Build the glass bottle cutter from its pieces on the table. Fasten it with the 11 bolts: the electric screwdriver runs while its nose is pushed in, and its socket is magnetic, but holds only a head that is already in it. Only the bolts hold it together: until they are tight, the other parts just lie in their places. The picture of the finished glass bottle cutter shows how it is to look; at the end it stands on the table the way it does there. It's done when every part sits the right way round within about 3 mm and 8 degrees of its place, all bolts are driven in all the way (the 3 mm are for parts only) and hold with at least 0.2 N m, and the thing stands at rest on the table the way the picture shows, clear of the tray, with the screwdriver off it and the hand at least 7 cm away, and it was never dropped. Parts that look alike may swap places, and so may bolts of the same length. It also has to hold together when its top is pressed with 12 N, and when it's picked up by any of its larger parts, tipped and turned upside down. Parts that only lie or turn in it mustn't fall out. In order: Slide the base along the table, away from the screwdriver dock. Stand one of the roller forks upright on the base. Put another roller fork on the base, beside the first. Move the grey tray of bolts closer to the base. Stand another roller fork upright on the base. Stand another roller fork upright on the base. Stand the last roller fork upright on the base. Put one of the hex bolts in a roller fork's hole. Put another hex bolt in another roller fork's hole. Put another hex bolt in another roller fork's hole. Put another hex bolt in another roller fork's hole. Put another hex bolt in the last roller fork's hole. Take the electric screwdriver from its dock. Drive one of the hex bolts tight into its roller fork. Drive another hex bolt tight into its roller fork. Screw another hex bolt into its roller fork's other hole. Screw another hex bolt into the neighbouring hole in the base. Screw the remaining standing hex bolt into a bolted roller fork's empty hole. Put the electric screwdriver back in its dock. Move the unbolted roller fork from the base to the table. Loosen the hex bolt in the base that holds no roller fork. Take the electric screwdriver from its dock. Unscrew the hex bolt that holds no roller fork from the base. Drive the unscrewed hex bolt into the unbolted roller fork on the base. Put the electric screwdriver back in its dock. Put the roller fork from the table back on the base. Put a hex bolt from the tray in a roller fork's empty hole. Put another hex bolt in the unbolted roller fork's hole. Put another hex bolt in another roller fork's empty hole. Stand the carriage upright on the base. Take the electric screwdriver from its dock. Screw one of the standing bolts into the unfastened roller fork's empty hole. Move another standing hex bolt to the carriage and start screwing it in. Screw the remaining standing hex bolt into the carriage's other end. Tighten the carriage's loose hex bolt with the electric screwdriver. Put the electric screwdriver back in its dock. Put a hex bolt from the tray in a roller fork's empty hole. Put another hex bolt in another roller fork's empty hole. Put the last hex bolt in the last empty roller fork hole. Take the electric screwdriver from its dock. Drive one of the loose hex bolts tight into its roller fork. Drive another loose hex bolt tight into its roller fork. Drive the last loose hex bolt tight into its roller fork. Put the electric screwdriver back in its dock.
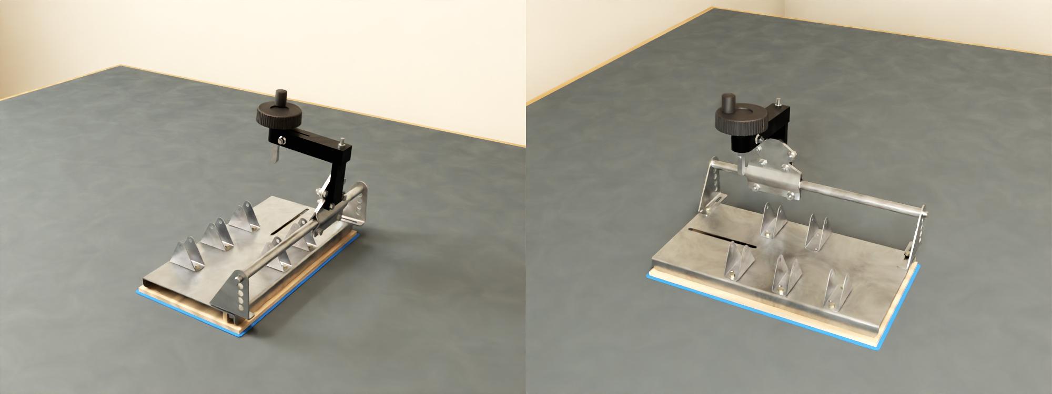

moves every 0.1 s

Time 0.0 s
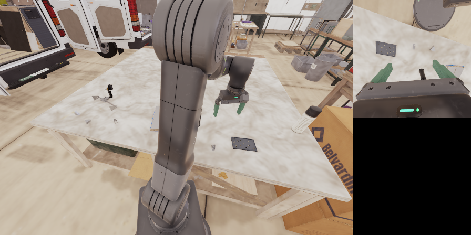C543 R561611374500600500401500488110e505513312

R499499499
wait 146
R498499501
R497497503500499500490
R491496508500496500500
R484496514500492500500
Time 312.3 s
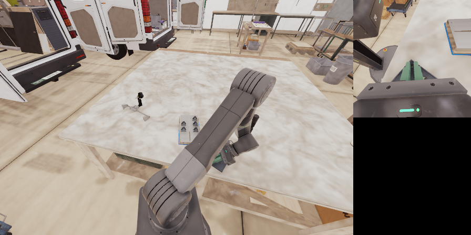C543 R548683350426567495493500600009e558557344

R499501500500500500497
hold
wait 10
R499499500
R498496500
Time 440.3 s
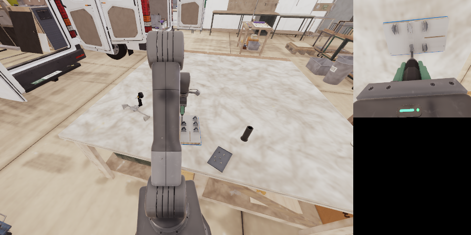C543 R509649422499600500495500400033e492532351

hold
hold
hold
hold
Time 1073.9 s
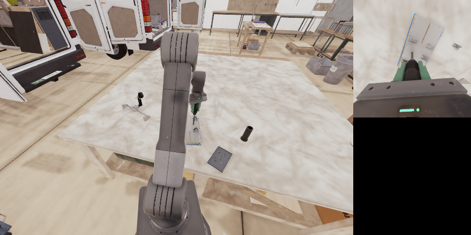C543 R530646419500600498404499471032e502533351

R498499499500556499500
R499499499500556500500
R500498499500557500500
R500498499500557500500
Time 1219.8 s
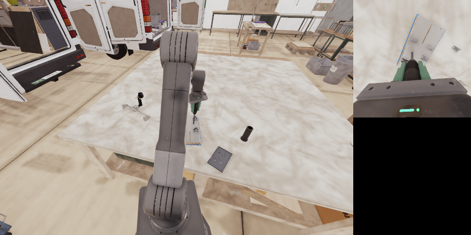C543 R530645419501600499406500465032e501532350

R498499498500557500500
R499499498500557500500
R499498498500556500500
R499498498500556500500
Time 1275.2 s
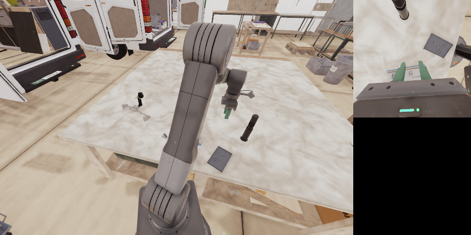C543 R568634394502600500483500401034e516525334

R448514501500504501500
R449516502500504501500
R450515502500504500500
R450514501500503500500
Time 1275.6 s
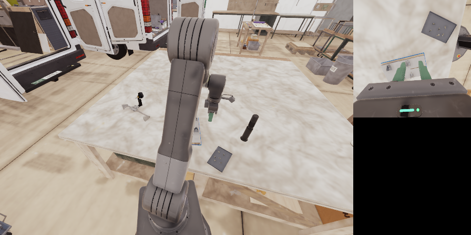C543 R546640395502600500478500403034e507523334

R450513501500503501500
R450515501500504501500
R452517501500504501500
R453519501501504501500
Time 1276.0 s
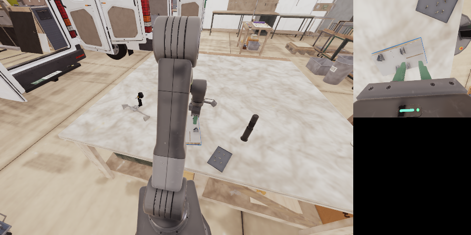C543 R525647396501600499473500404034e499523336

R452521501501503500500
R452524500500503500500
R452525500500504501500
R453525500500504501500
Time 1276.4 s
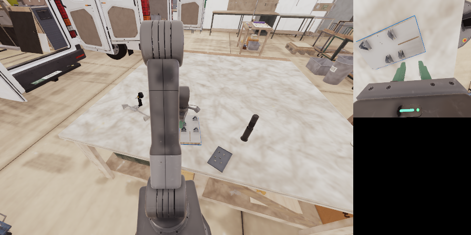C543 R505657397501600500467500405034e490526342

R453524501500504501500
R454525502501503501500
R456526502501503501500
R464525500500503500500
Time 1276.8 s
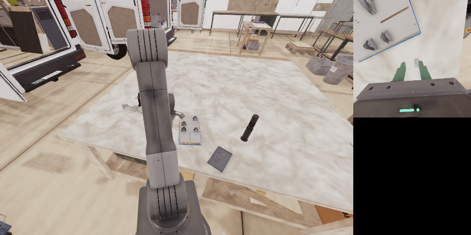C543 R486668398500600500463500407034e479531349

R474521499500502500500
R485515499
R494509499501501501500
R499504499
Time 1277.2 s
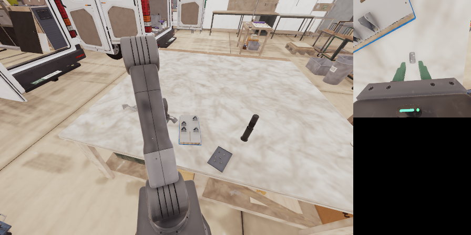C543 R477674400501600500459500409034e472535355

hold
hold
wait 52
R500500499
R501501499
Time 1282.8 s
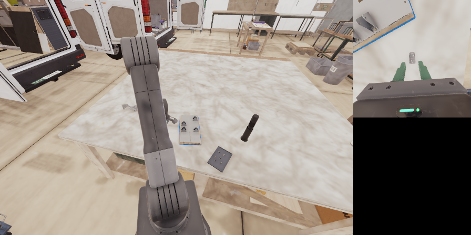C543 R477675400500600500459500409034e472535355

R501504499
R502506498
R501509498500501500500
R501511498
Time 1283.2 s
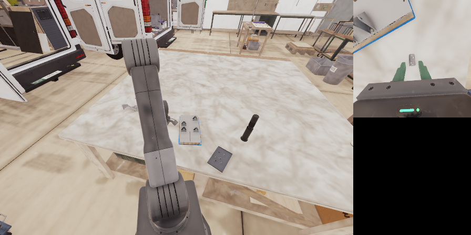C543 R478678399500600500458500409034e472536357

R500511499
R500509499
R500506498
R500504499
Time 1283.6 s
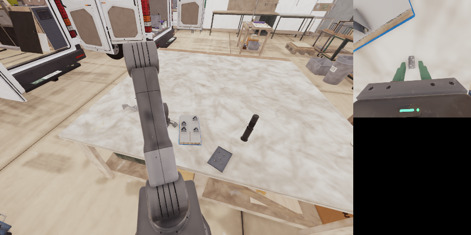C543 R478682399500600500458500409034e471539360

R501501499
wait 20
R500500499500500500466
hold
hold
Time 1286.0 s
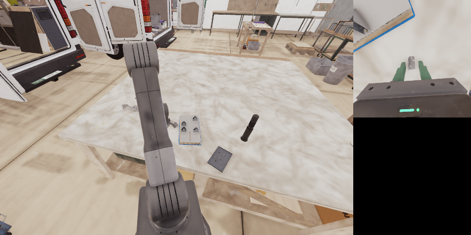C543 R478682399500600500458500409034e471539361

hold
hold
R500499499
hold
hold
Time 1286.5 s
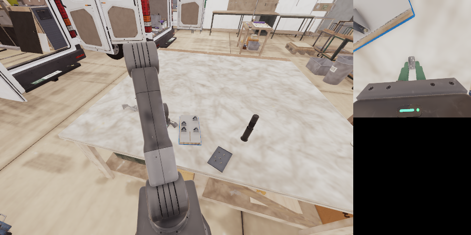C543 R478682399500600500458500409016e471539360

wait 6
R502497501
R504493502500499500500
R510484504500498500500
R517476507500496500500
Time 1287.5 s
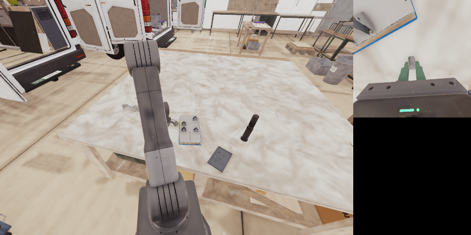C543 R480679400500600500459500409016e473537359

R525471511500494500500
R532469513500493500500
R537469515500493500500
R541472516500492500500
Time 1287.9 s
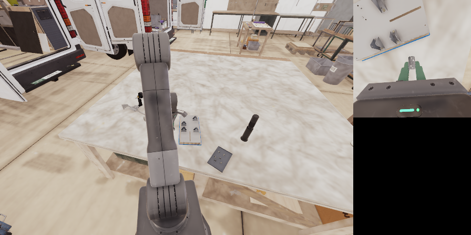C543 R493666405500600500468500405016e482532353

R544477518500492499500
R546483518500492499500
R546491518500492499500
R545499516500492500500
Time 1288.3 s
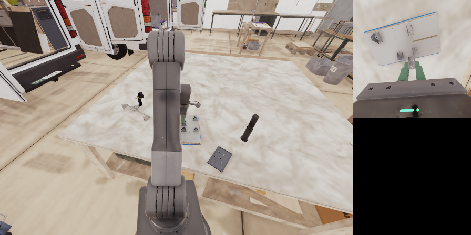C543 R512660412500600500482500402016e494533352

R543508516500492500500
R540514516501493500500
R534518513501494499500
R527520509500495499500
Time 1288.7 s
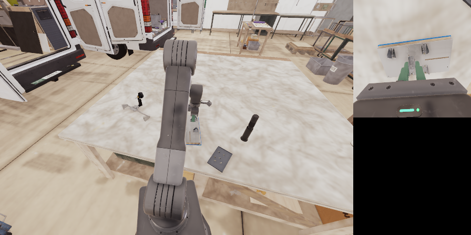C543 R529666418500600500492500400016e503540359

R516519505
R507517502501499500500
R501512500
R499508499
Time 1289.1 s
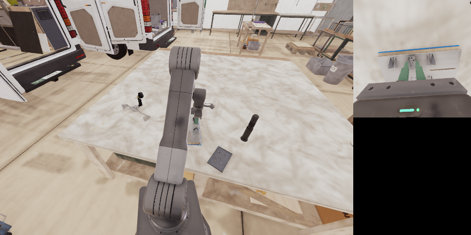C543 R534673420500600500495500400016e506546364

R499503499
hold
hold
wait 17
R500500499
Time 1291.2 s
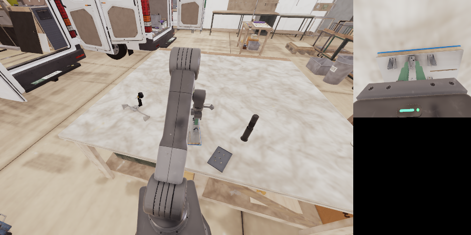C543 R534674420500600500495500400016e506546365

R500501500
R499503500
R498505500
R498506500
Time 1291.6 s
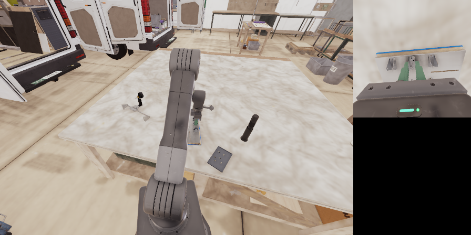C543 R534676420500600500495500400016e507547365

R499505501
R499504500
R499502500
R500501499
hold
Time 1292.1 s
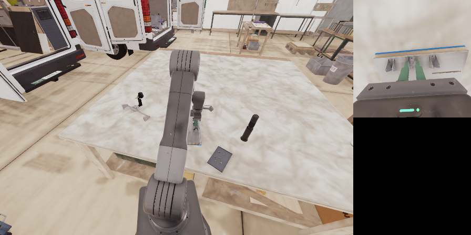C543 R534678420500600500495500400016e507548367

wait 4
R500501500500500500515
R500501500500500500512
hold
hold
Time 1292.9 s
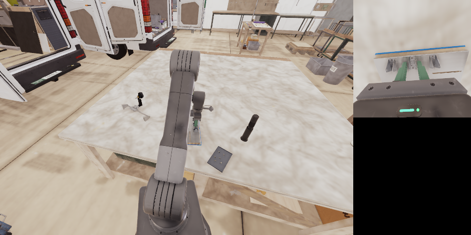C543 R534678421500600500495500400028e507549367

hold
R499496498
R499492499
R500487499
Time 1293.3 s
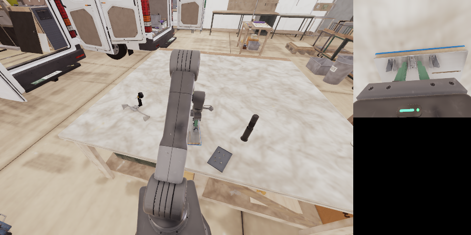C543 R534678420500600500495500400028e507548366

R501484499
R500485499
R499489500
R499493500
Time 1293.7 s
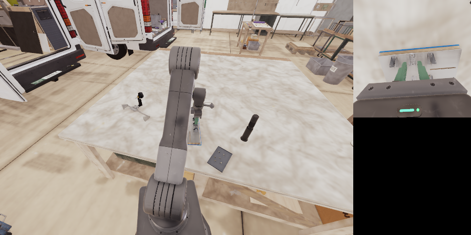C543 R534672421500600500495500400028e506545364

hold
hold
hold
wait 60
R499497499500501500500
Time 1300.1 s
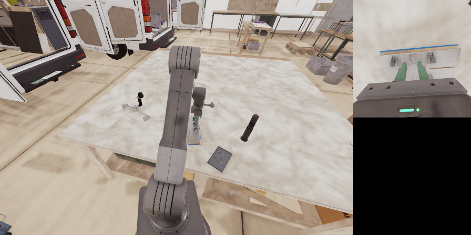C543 R534671420500600500495500400028e506545363

R500495497500503501488
R500493494499510503500
R501493491498517505500
R502493487498524506500
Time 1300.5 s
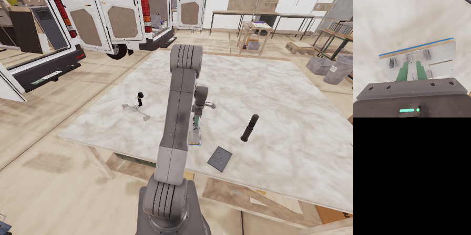C543 R534669419496600499481498402022e507543362

R503494484497528508500
R503495483497531509500
R504496483496531509500
R504497482496531509500
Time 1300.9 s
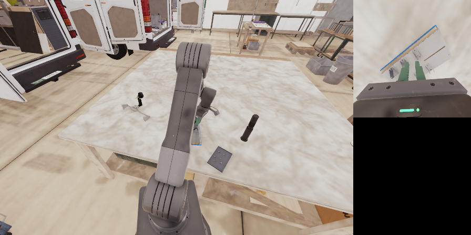C543 R536667411481598499437487423016e512541358

R504497482496531509500
R504497482495531509500
R503497482495531509500
R503498483495531509500
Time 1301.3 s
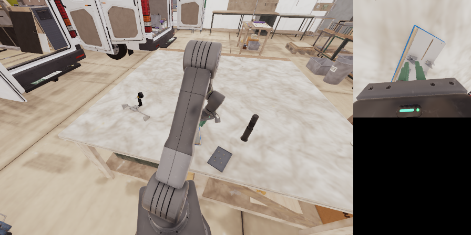C543 R537666404469595505412473460016e518539354

R504498483494530509500
R504498484494530509500
R503499484494530509500
R503500484494530509500
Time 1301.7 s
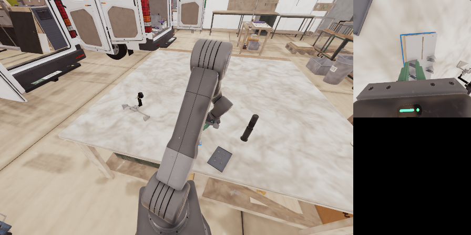C543 R539666397460591513409460505016e524537349

R504501484494529509500
R505501484494529509500
R505501485494529510500
R505501485494528510500
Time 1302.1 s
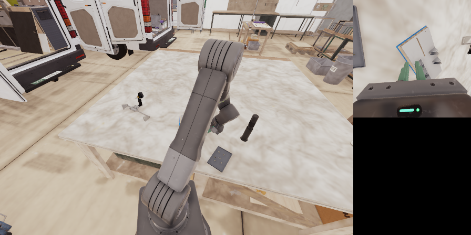C543 R541667391455586523426450546016e529536345

R505501485494528510500
R505501485495528511500
R506501484495528511500
R505500484494527511500
